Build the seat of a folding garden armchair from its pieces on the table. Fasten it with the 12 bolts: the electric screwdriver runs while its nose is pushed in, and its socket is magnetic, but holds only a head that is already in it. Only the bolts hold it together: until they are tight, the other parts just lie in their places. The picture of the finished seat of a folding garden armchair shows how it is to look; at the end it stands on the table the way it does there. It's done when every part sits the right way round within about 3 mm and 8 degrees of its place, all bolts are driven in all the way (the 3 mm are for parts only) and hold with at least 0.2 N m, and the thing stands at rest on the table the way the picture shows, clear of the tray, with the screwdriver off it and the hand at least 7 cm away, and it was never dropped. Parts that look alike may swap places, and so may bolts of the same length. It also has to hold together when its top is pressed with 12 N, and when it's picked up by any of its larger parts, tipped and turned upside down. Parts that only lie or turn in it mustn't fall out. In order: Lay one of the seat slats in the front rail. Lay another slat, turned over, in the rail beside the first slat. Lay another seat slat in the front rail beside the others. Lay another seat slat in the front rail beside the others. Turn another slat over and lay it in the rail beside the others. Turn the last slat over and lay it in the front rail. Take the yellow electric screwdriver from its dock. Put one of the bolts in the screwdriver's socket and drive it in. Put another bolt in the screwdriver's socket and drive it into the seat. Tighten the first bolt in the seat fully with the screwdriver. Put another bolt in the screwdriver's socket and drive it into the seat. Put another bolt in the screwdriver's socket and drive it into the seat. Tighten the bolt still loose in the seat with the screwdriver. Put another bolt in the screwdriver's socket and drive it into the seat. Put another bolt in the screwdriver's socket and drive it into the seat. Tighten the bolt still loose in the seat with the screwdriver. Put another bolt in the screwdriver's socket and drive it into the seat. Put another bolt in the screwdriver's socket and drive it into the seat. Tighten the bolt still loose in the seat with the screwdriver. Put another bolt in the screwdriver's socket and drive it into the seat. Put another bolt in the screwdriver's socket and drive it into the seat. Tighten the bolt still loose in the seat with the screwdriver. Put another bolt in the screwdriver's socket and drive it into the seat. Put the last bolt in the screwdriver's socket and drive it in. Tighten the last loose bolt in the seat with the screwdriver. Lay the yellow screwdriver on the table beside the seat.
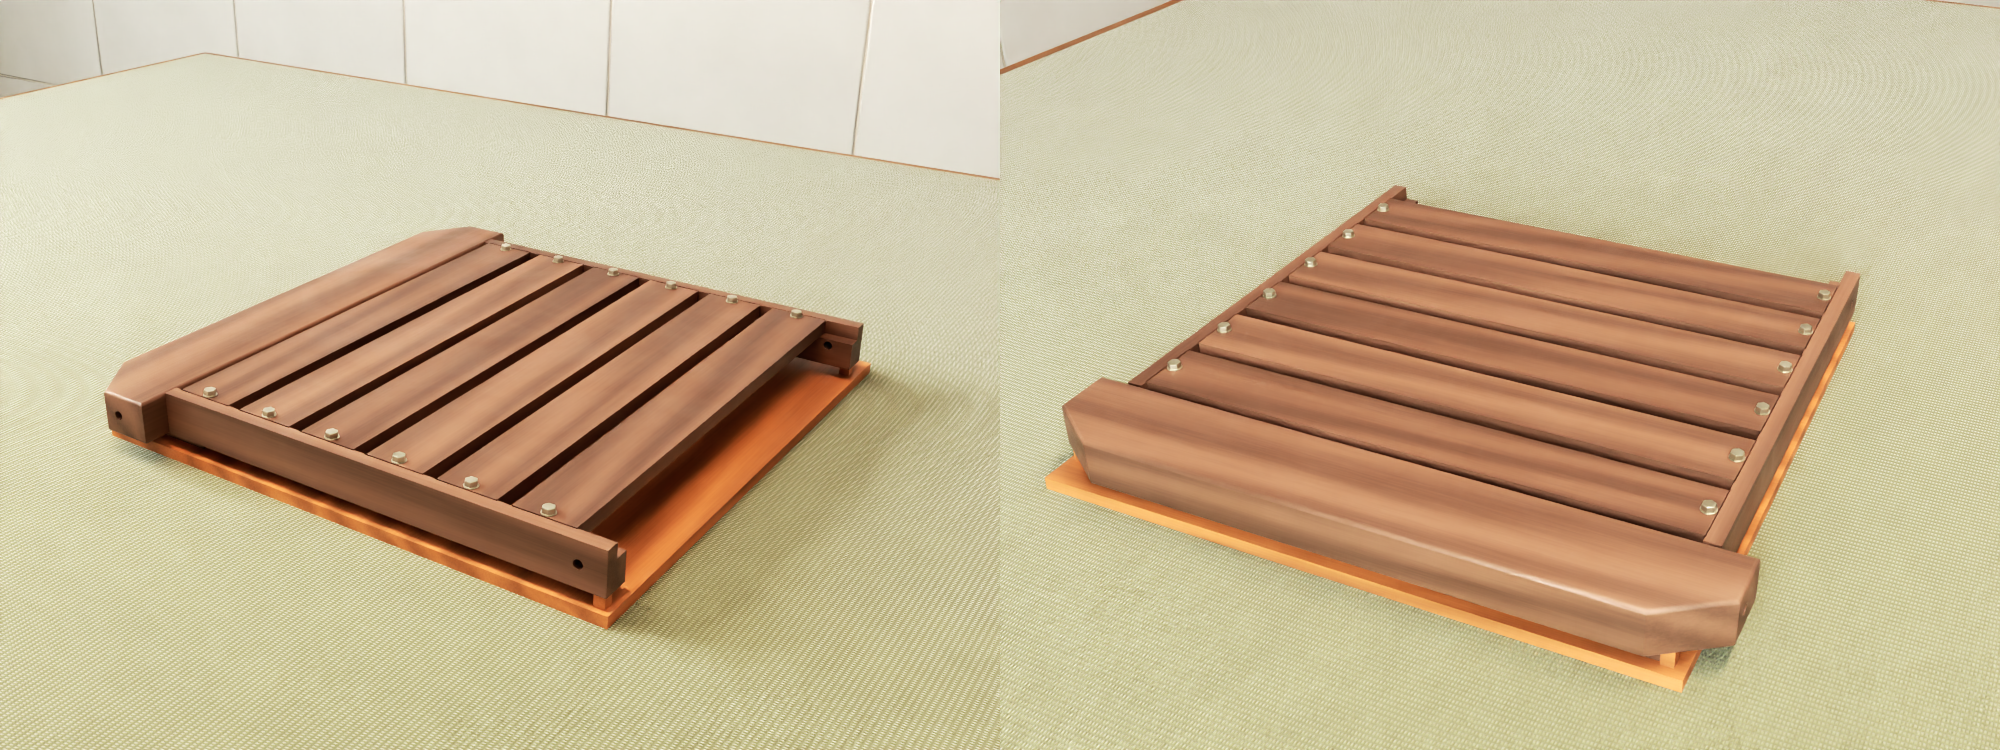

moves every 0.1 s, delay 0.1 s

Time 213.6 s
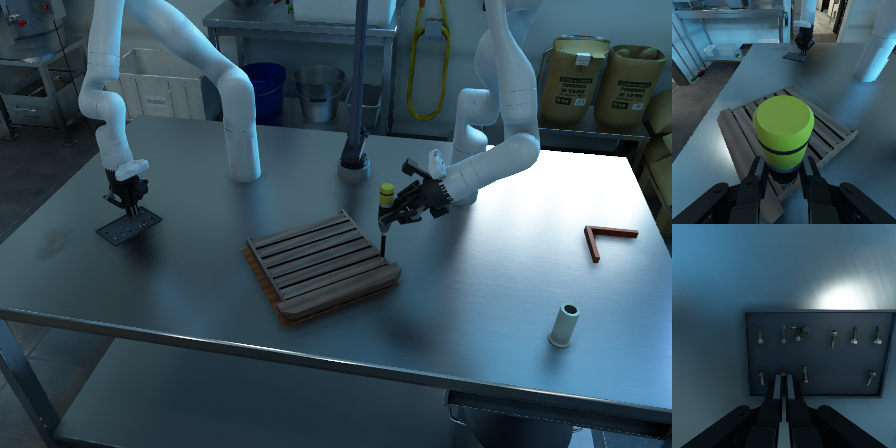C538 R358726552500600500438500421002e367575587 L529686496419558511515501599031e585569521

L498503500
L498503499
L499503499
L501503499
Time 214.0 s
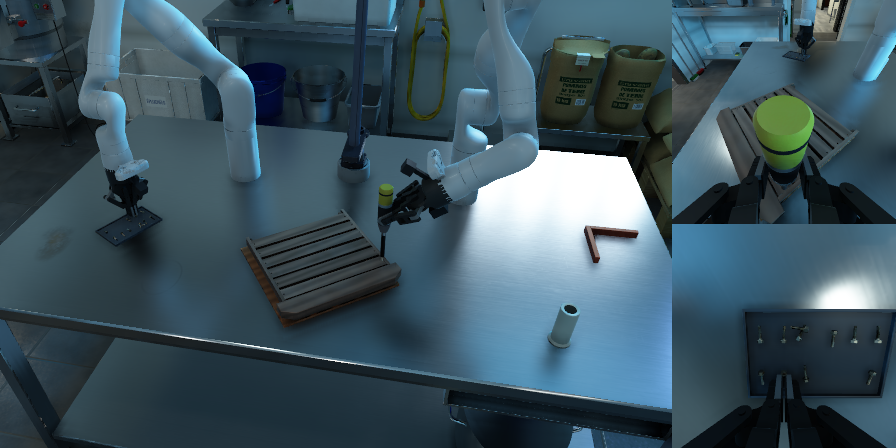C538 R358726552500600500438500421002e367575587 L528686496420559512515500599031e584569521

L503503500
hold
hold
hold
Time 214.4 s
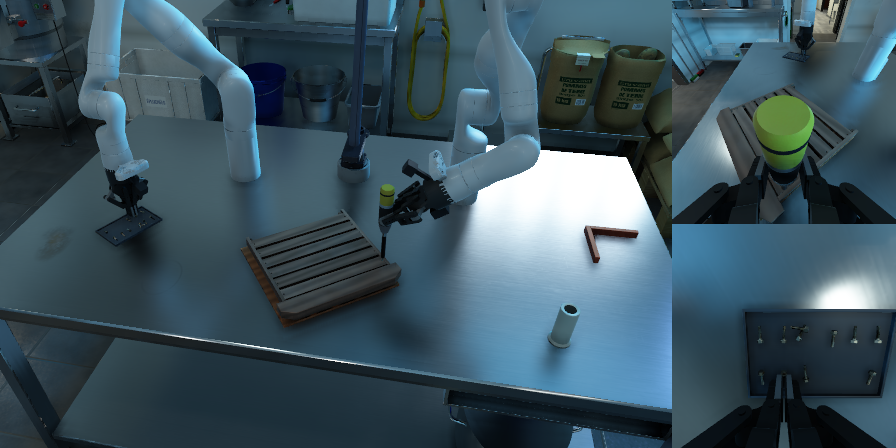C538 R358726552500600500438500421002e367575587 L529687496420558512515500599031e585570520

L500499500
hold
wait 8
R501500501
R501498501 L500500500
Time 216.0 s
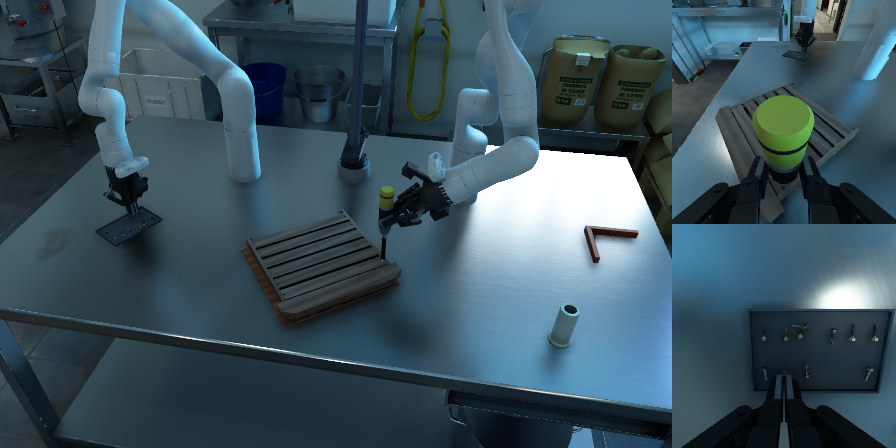C538 R358723553500600500438500421002e369574590 L529688496420558512515501599031e585570519

R500478498500500499500 L500501502
R502469497500499497500
R506464489498497493500 L499501502
R514466481497496487500 L499501502
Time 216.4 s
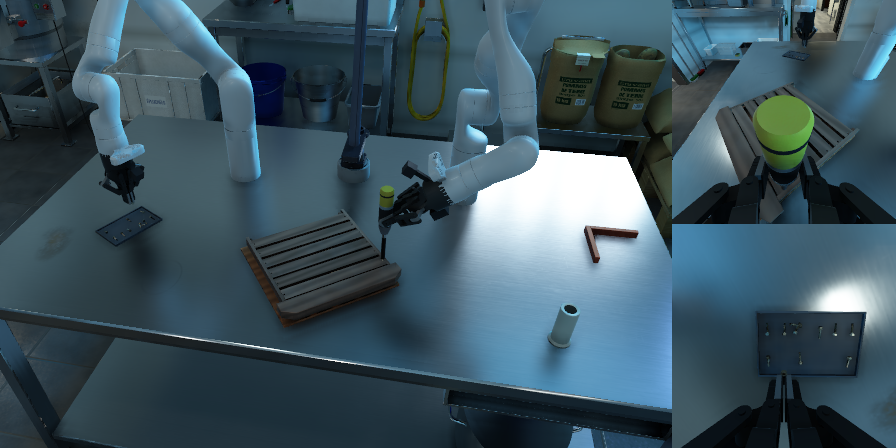C538 R359711551504600499440502420002e373569598 L529688496420558511515501599031e585570520

R522474475496495483500 L498501503
R527484473496494482500 L499501502
R529492472496494482500 L499501502
R528495470495494482500
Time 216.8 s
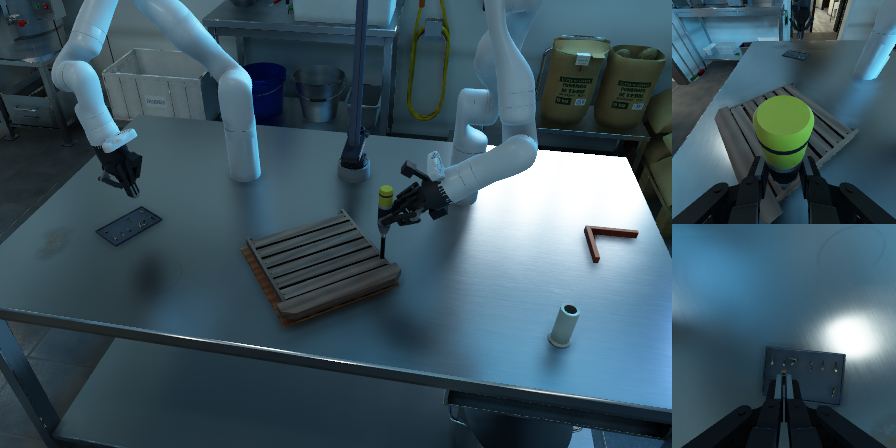C538 R370703540527596495448510415002e365574602 L529688497420559511515501599031e585569520

R527496471495495482500 L500501501
R526497473495495483500e466532497 L500501499
R526497475494495483500 L501501498
R525498476493495483500 L501502498
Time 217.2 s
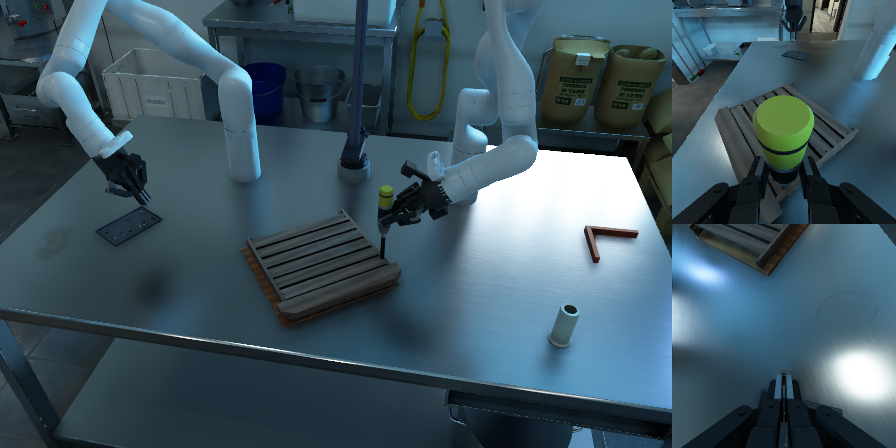C538 R381701529550586491458515411002e352587600 L529688496420558512515501599031e585570520

R524498475493495483500 L502504499
R524497475493495483500 L501506500
R524497475493496483500 L501506500
R524499475493497484500
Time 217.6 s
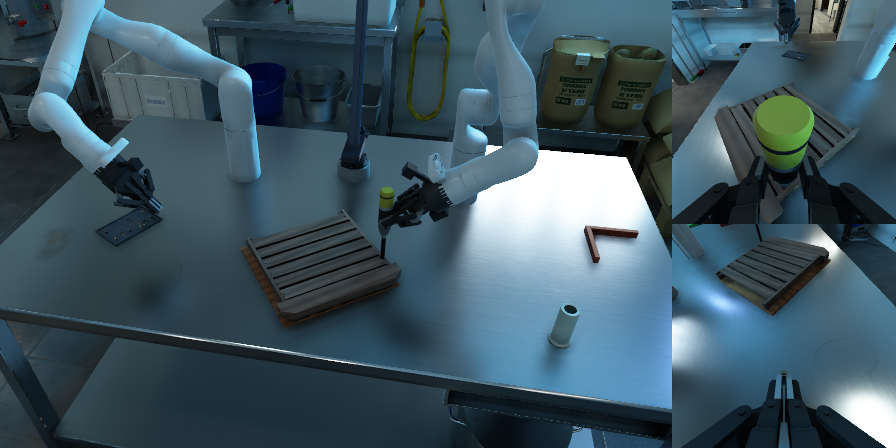C538 R391699519569571487468515407002e340602596 L529689496419558512515501599031e585570519

R525499475493497484500 L501504500
R525498474492497484500
R525498474492497484500
R526498473492497484500 L500504501
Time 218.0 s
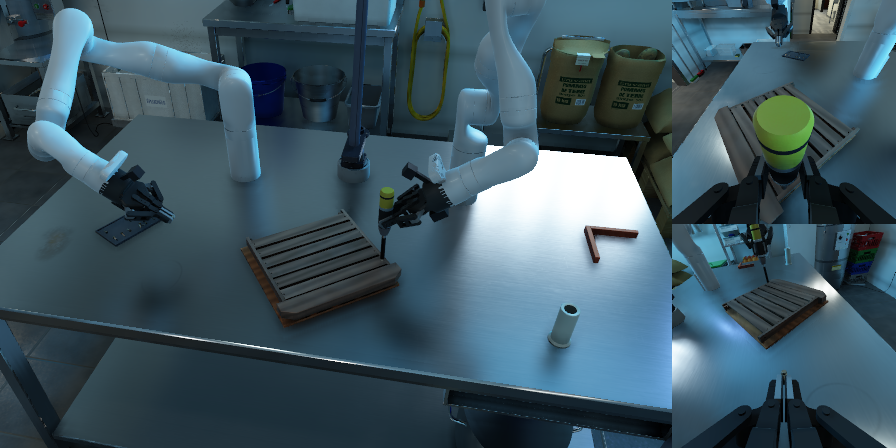C538 R401699508584552484475511404002e332621590 L529689496419558512515501599031e585571518

R528498473492497484500
R529498473491498484500 L500504500
R533497475491499484500
R537496477491499484500
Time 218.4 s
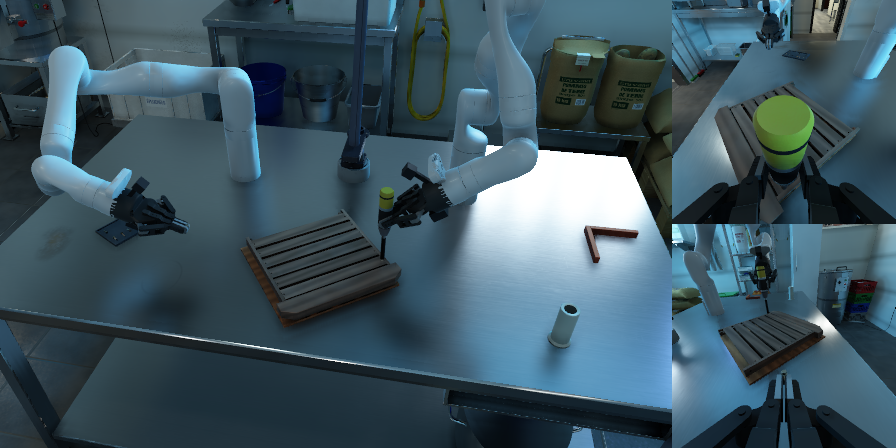C538 R414697497594529483481504402002e328642581 L529689496419558512515501599031e585571518

R537498482493499486500
R534502488495500490500 L501503501
R527503492497501495500
R522502496 L500504501
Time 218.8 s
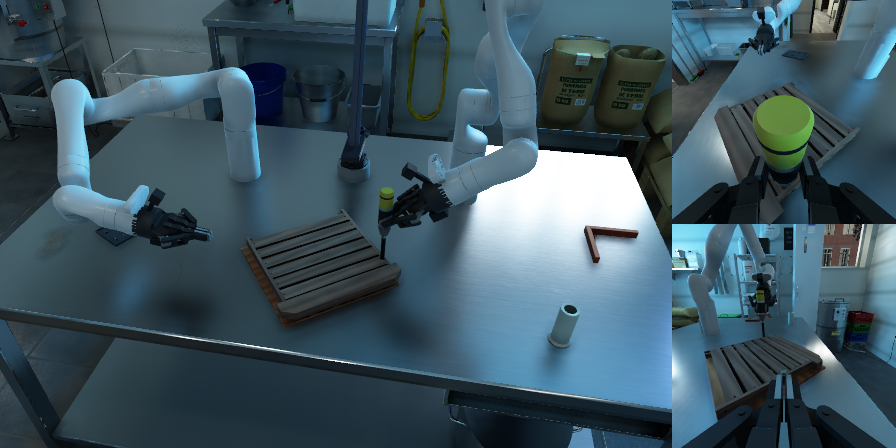C538 R429697491598513482482499402002e329657574 L529689496419558511515502599031e585571518

R514501497 L500504500
R509501498500500500500
R504500499
R501500499
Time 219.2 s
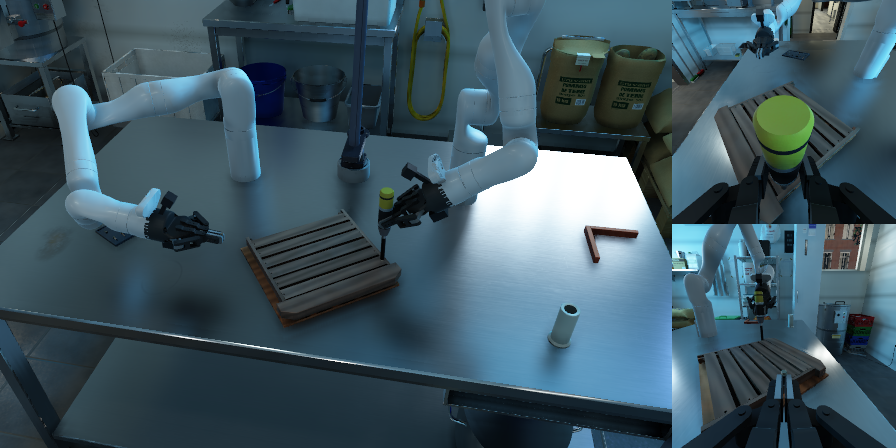C538 R433698490598512482482499402002e330658572 L529689496419558511515501599031e585571518

hold
hold
hold
hold
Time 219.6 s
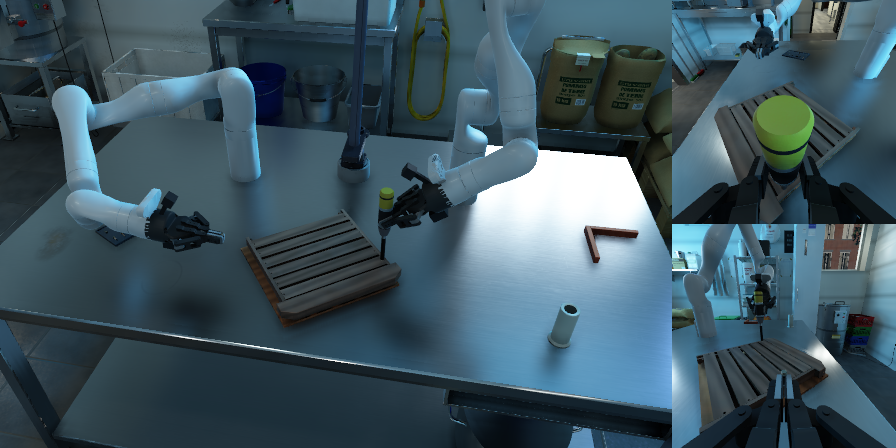C538 R433698489598512482482499402002e330658572 L529689496419558511515501599031e585571518

hold
hold
L500502499
L500500499
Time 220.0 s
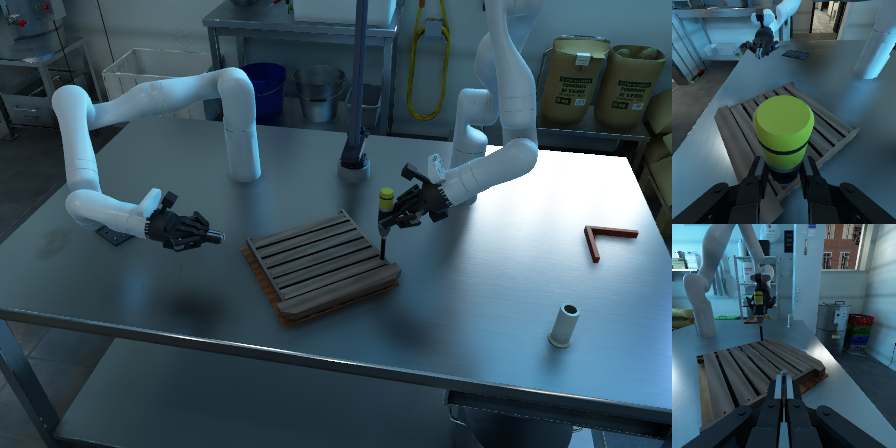C538 R433698490598512482482499402002e330658572 L529689496420558512515501599031e585571518

L500499499
L500499500
hold
hold
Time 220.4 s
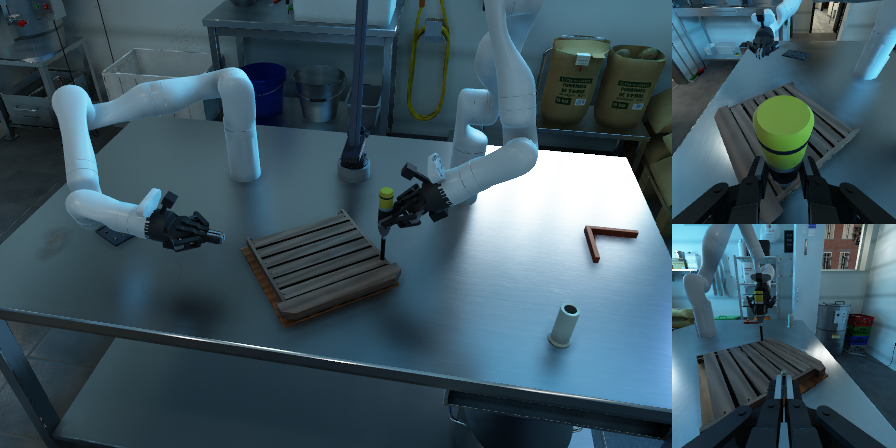C538 R433698490598512482482499402002e330658572 L529688496420558512515501599031e585570519

hold
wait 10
L501498500
hold
L501496500
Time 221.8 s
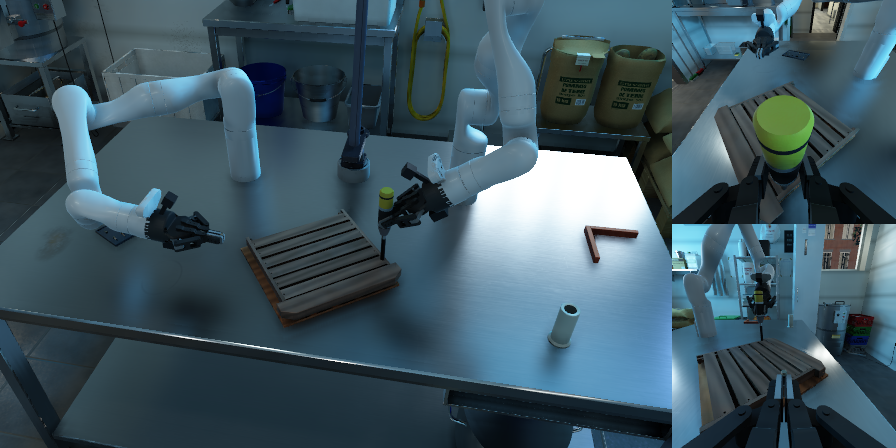C538 R433698490598512482482499402002e330658572 L529688496420558512515501599031e585570519

L500495500
hold
hold
L500499500
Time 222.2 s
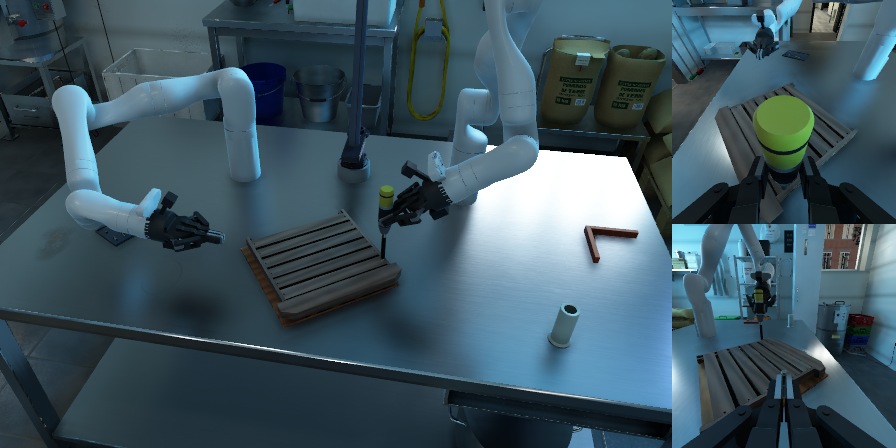C538 R433698490598512482482499402002e330658572 L529687496420559512515500599031e585570520

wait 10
L500498500
L500496500
L500494500
L500493500
L500490500
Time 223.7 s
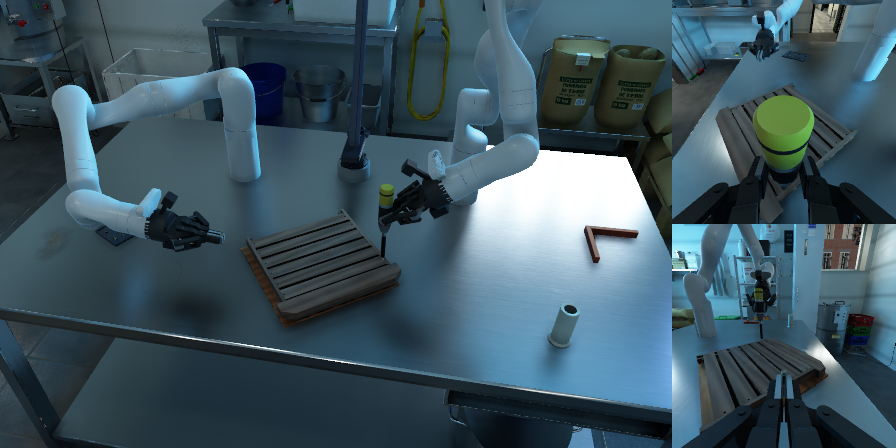C538 R433698490598512482482499402002e330658572 L529686496420559512515500599031e585568522

L499486500
L494479500
L486474500
L474473499
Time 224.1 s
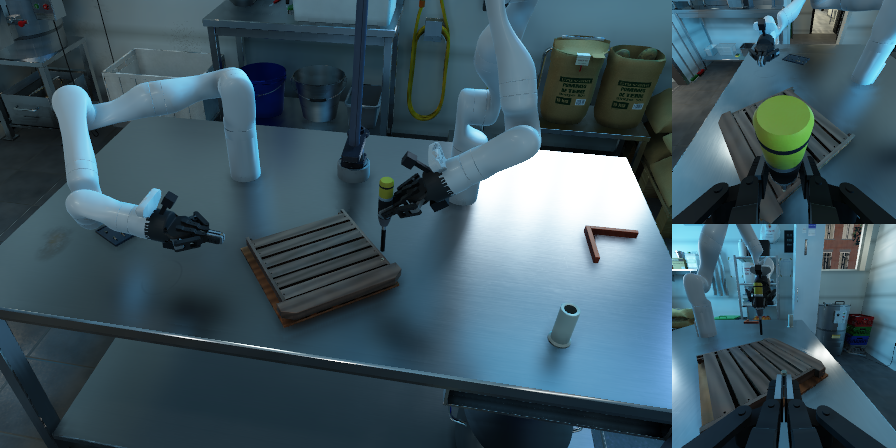C538 R433698490598512482482499402002e330658572 L527679496420559512515500599031e584564529

L463477498
L455482497
L453485495500499500500
L451486495
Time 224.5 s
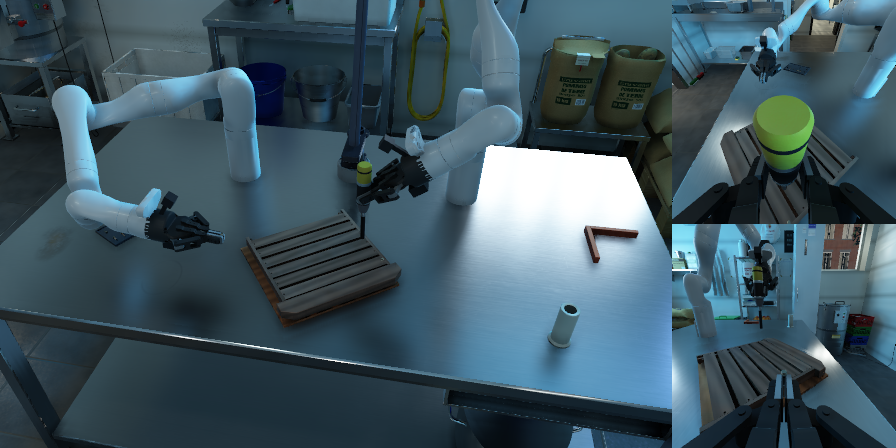C538 R433698489598512482482499402002e330658572 L511670495420559512515500599031e579562535

L451484496
L451485497499498500500
L452487496
L451488497
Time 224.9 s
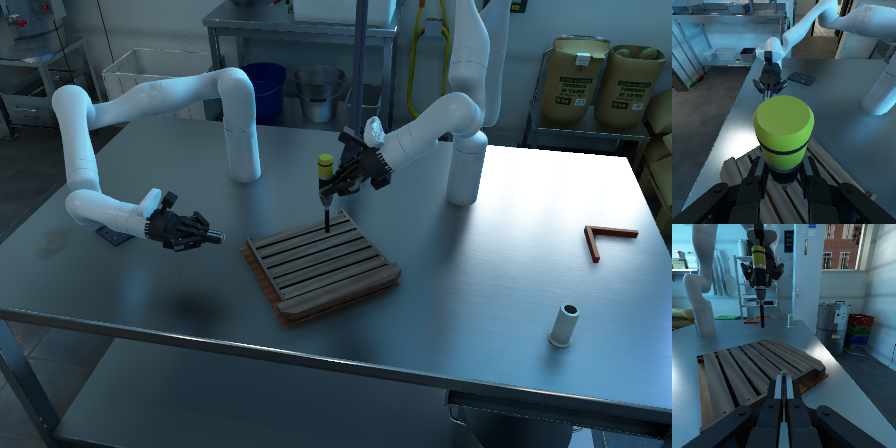C538 R433698490598512482482499402002e330658572 L490664494420559511514500599031e572562538

L451489497500499501500
L451489497500499501500
L452488495e478506501
L453488494499499500500
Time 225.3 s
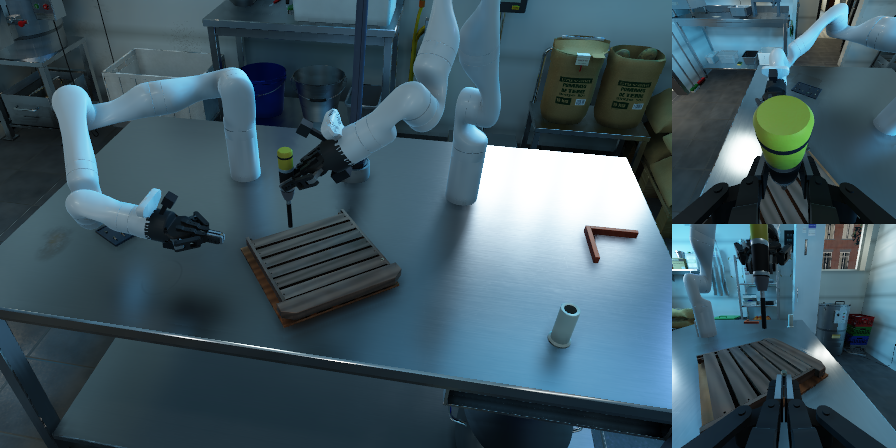C538 R433698490598513482482499402002e330658572 L470660492420559510513500599031e564564537

L453489495
L454489495500498501500
L454491498
L458494497
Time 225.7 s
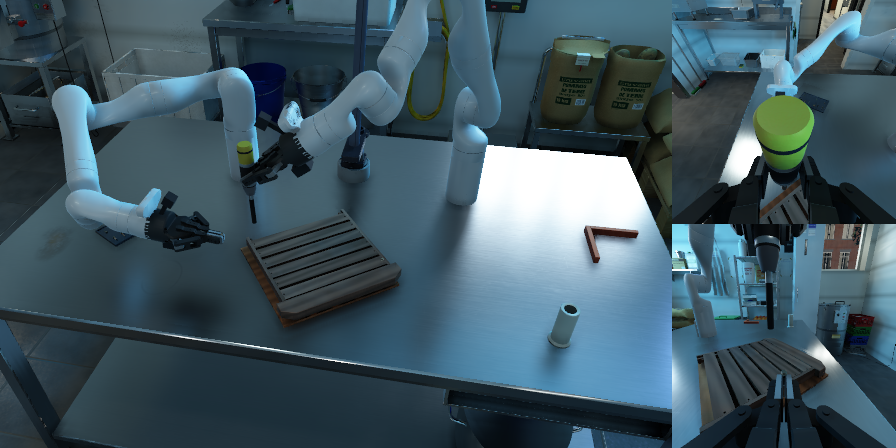C538 R433698490598513482482499402002e330658572 L450655490420559510511499599031e554568536

L464498495499499500500
L476504494
L488511496
L497512497
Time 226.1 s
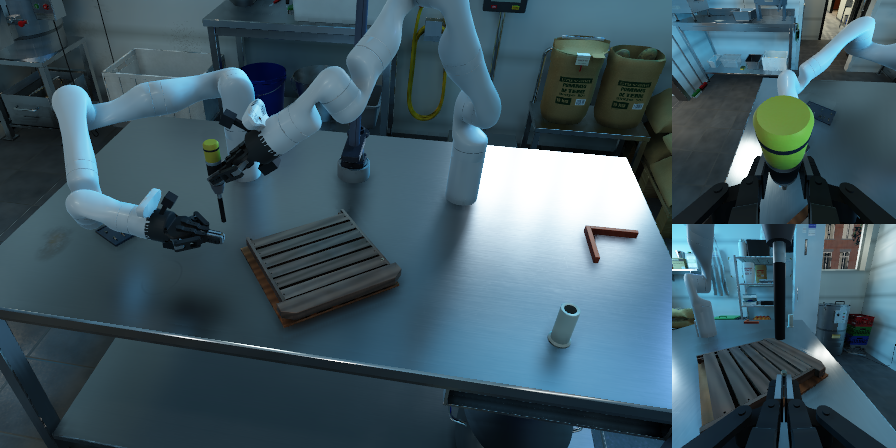C538 R433698489598513482482499402002e330658572 L436656489420559509511500599031e547573534

L500508498
L500502499
hold
hold
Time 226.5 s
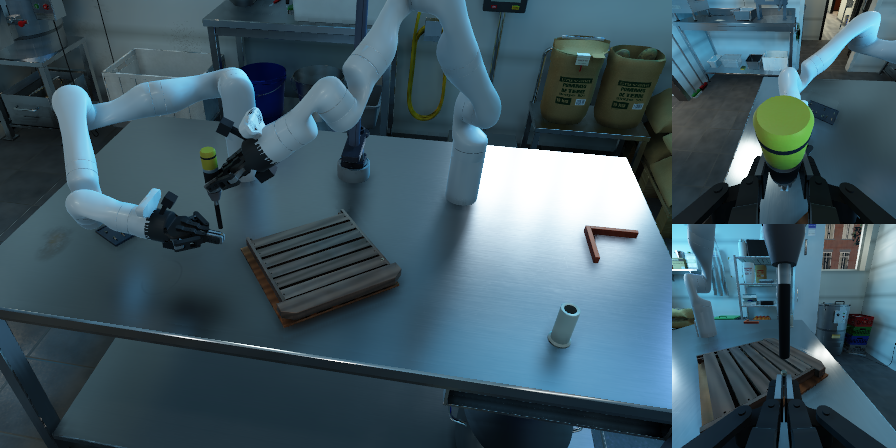C538 R433698490598512482482499402002e330658572 L436659489420559508510500599031e547573533

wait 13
L501501500
L501503501
L501505501
L500506500
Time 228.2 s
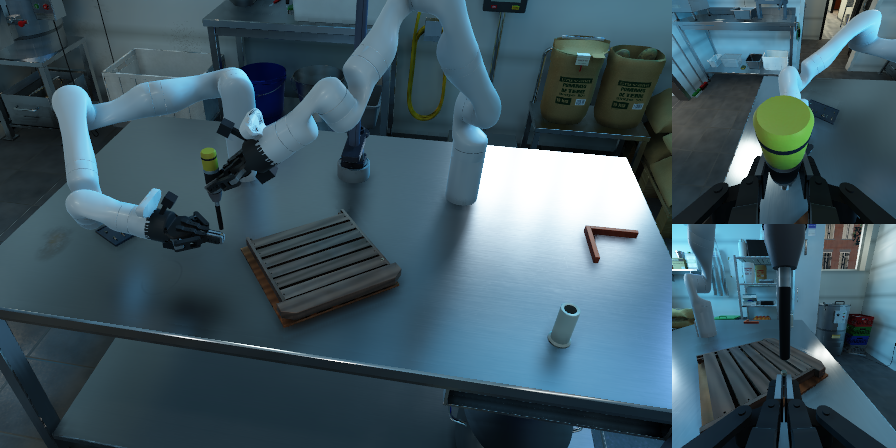C538 R433698490598512482482499402002e330658572 L436660489420559508510500599031e547574532

L500505500
L500504500
L500503500
L500503500
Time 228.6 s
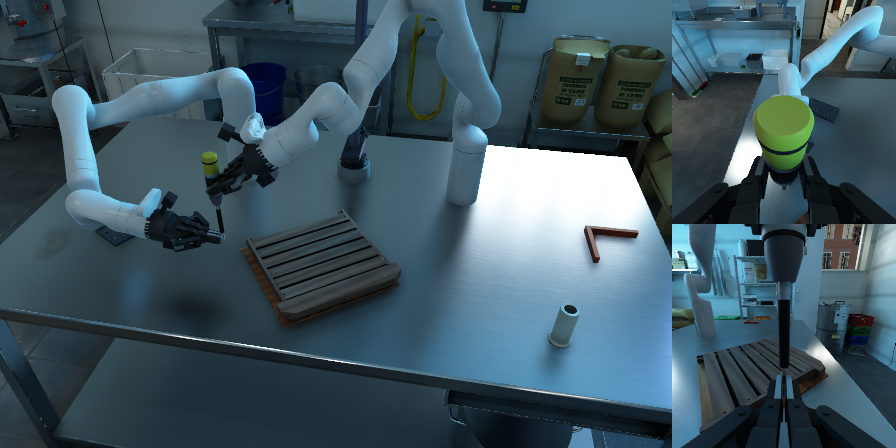C538 R433698490598512482482499402002e330658572 L436662489420559508510500599031e546574531

L501502500
L501502500
L500502500
L499502501
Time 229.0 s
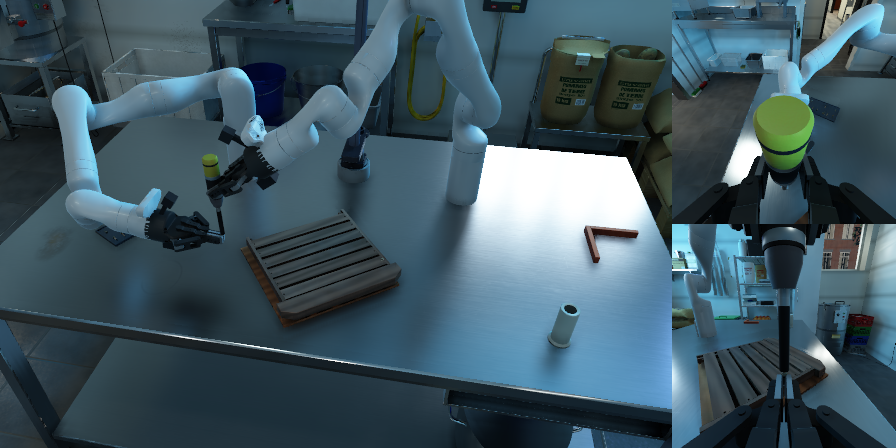C538 R433698489598513482482499402002e330658572 L436663489420559508510500599031e546575531

L498502501
L498502502
hold
hold
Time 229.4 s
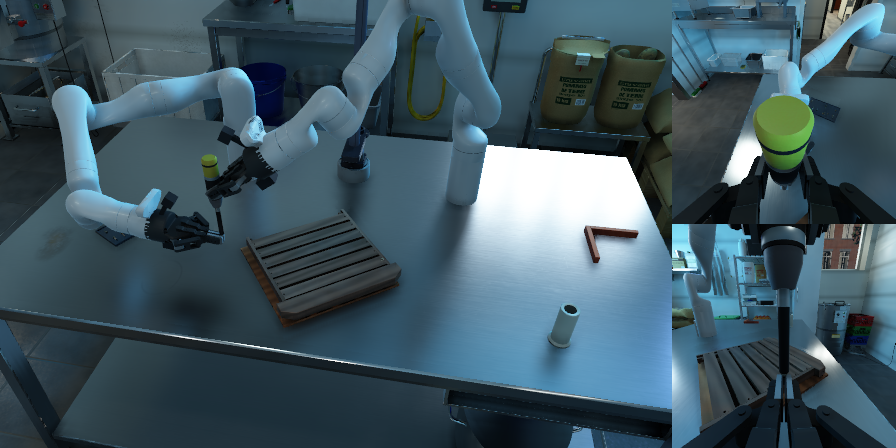C538 R433698490598513482482499402002e330658572 L436664489420559508510500599031e546575531

hold
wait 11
R500500500500500500505
hold
hold
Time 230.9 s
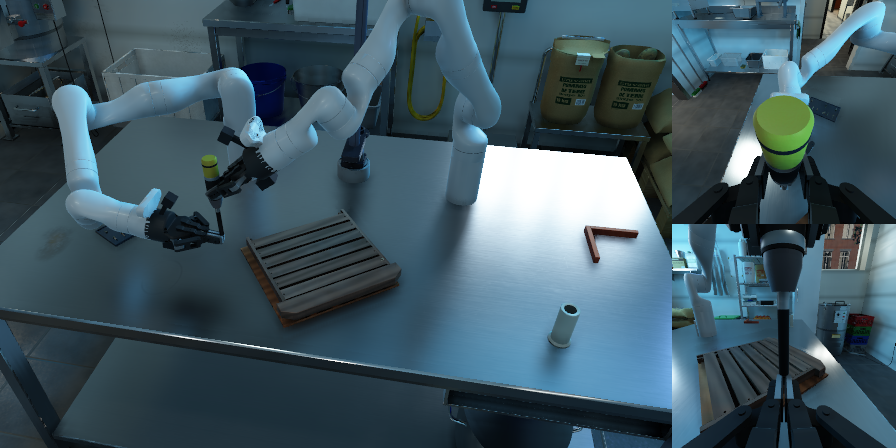C538 R433698490598513482482499402002e330658572 L436664489420559508510501599031e546575531

hold
hold
hold
L500498499
L500496499
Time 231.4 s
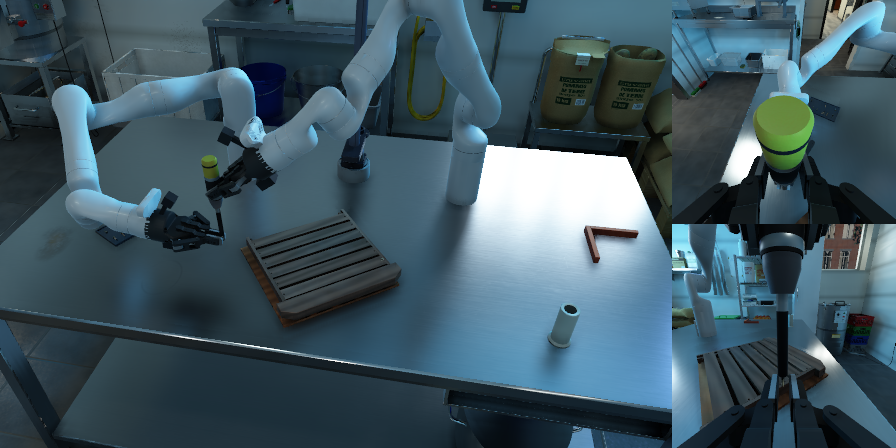C538 R433698490598513482482499402011e330658572 L436664489420559508510500599031e546575531

L500493499
L500490500
R499500500 L500488500
R497500501 L500487500
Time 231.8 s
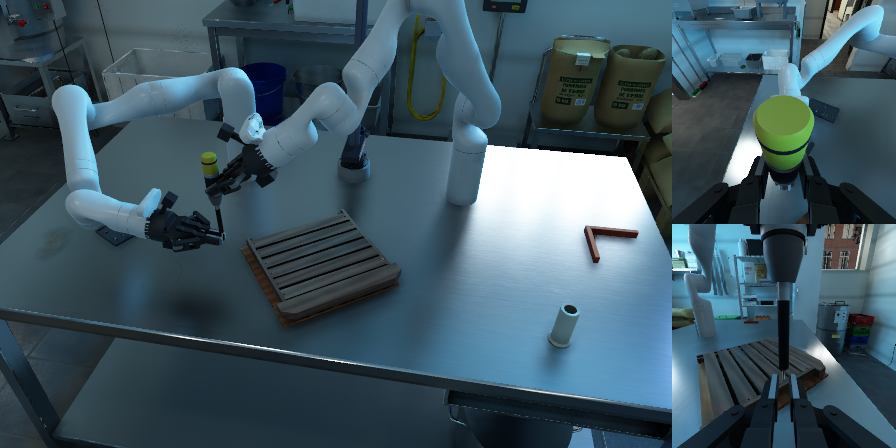C538 R433698490598513482482499402011e330658572 L436661489420559508510500599031e546574532

R493499501 L500486500
R489496501 L501485500
R484493502 L504486498
R477490505502500503500 L512492492
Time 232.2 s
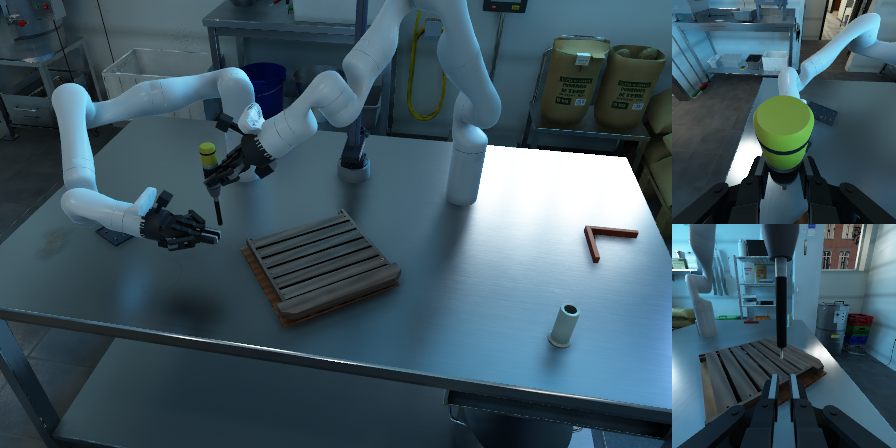C538 R429696490598513482482499402011e329656574 L436655489420559508510500599031e548572534

R468491509504501507500 L522500485500499500500
R463494517506501512500 L529509480
R463499525508501515504 L532514478500499501500
R468501528509501516500 L534519478
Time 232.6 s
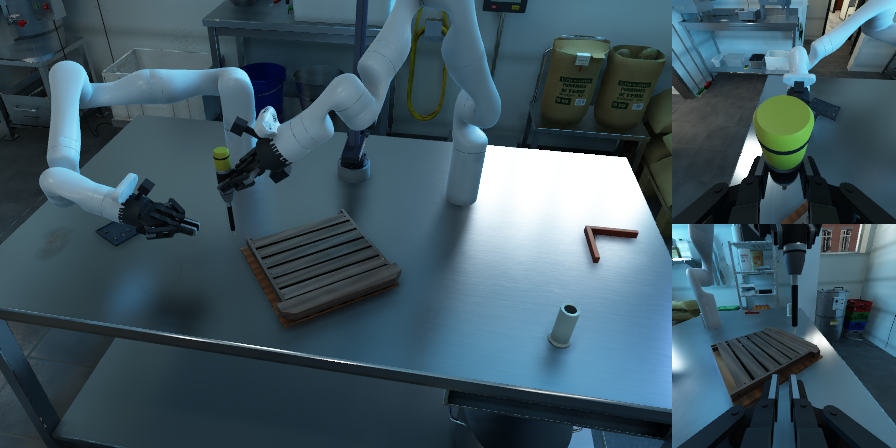C538 R414694497594529482480504402013e328639583 L447658482419559507509501600031e553572531

R472505530509502516500 L535520478501499500500e509504485
R475506530509502516500 L535519479501499500500
R474507529509503517500 L534520480500499500500
R475506527508502517500 L532523481500499500500
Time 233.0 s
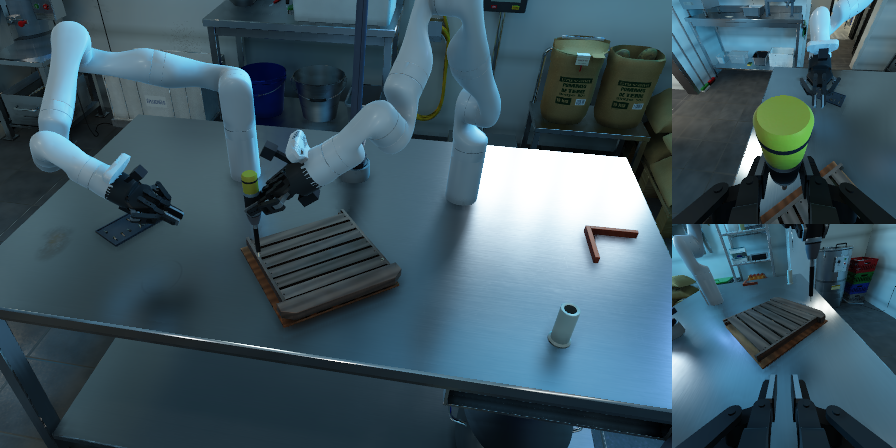C538 R403696509584552484474512404015e333618592 L462666472419559506507500600031e557573524

R475506527508503517500 L527525485500499500500
R476506526508503517500 L519528489500499500500
R477507526508504517500 L511527492
R477507527508504517500 L504522496500499500500
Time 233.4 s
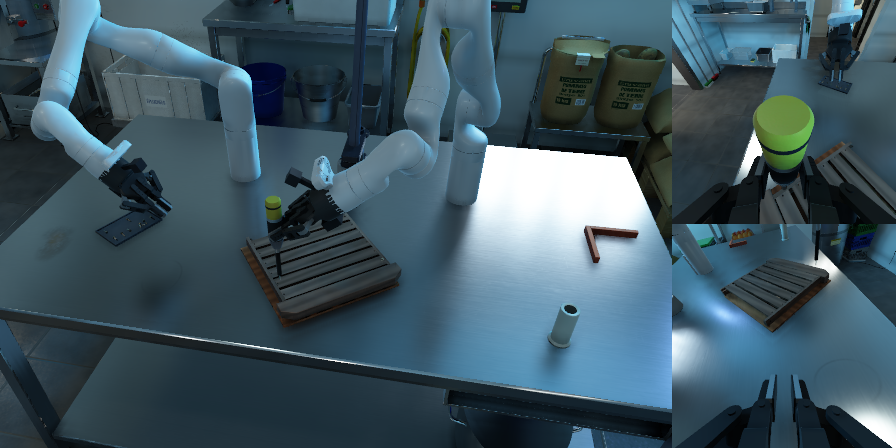C538 R392699521568573487466515407015e342600598 L470678467419558505506500600031e559578516

R477507528507504517500 L502516498
R476506528507504517500 L501510500
R475507529507505517500 L501505500
R474507529506506518500
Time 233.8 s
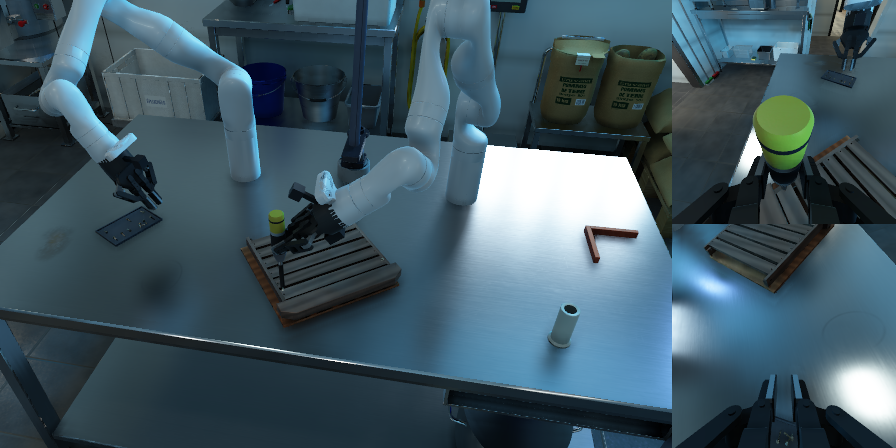C538 R382703532547588491456515411015e354584601 L471683467419559504505501600031e559580514

R475508530506505518500
R474509529505505518500
R473512530505506517500
R472513531505506518500
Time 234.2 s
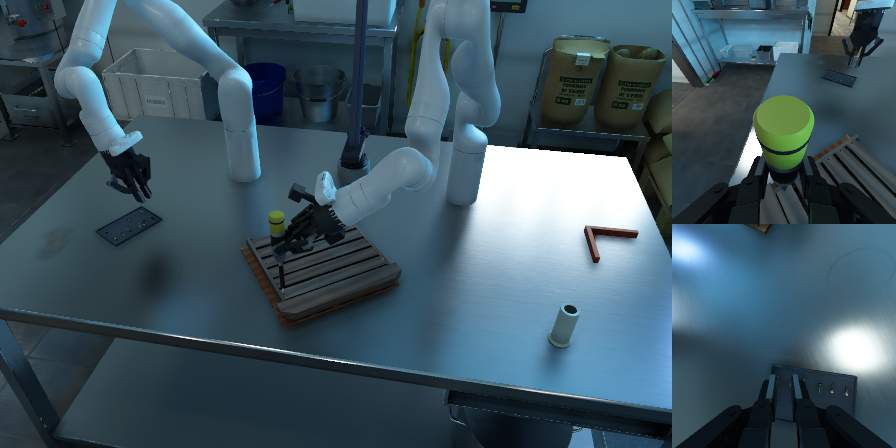C538 R370707545523597496446509417015e367573603 L471683467419559504506500600031e559580514

R473515530505505517500
R477518525503505515500
R483522519502504512500
R491521510501502507500
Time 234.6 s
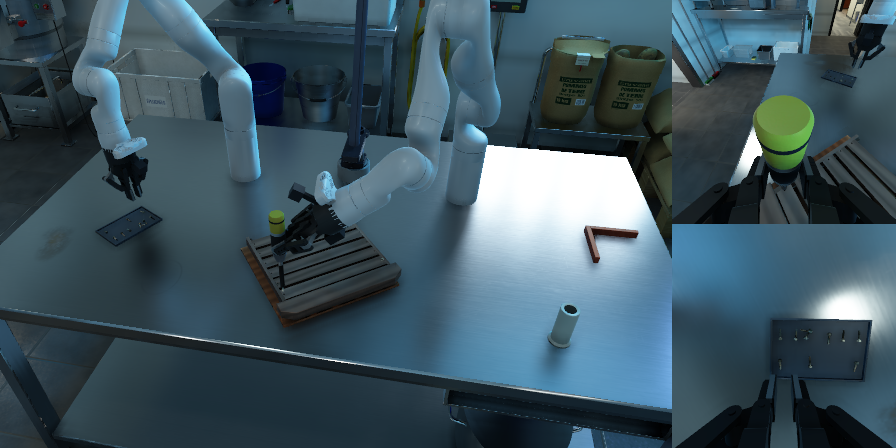C538 R360715556502600500439501421015e373569598 L471683467419559504506501600031e559580514

R497517504501500503500
R500512501
R501507499
R501503499500500501500
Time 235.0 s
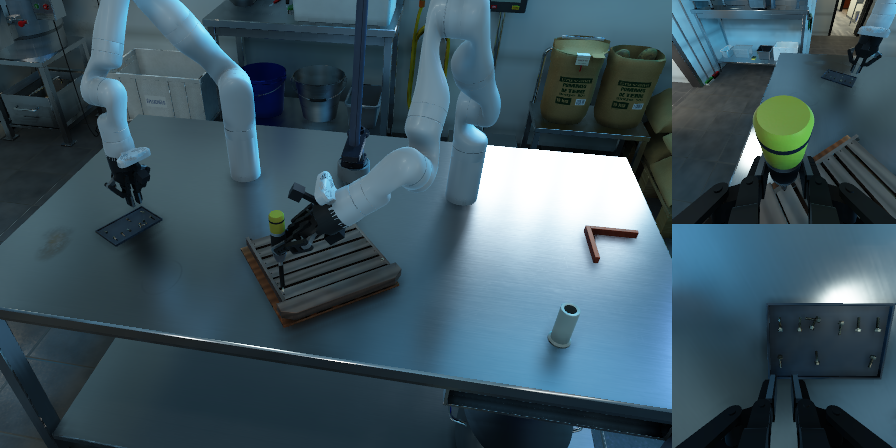C538 R359720557500600500438500421015e371571594 L471683467419559504506500600031e559580514

hold
hold
hold
hold
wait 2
